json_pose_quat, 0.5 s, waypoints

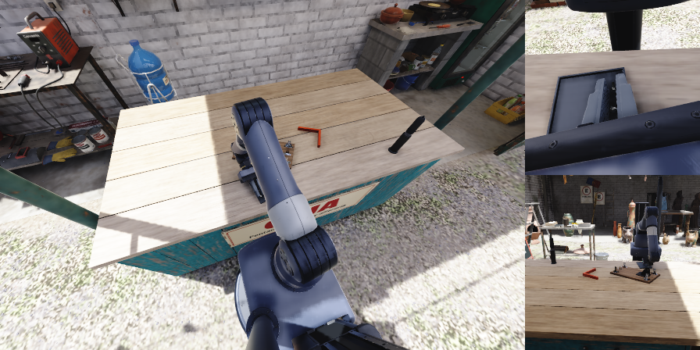R 372 25 780, -88 -15 -45, -23 96 13, 12. Base. Camera 10 132 1469, 54 -18 -82, -31 -95 0
{"arm": {"position": [0.372, 0.025, 0.780], "rotation": [0.525, 0.132, -0.841, 0.006], "gripper": 0.012}, "base": [0.000, 0.000, 0.000]}

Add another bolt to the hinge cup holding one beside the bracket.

{"arm": {"position": [0.372, 0.025, 0.777], "rotation": [0.523, 0.131, -0.842, 0.009], "gripper": 0.000}}
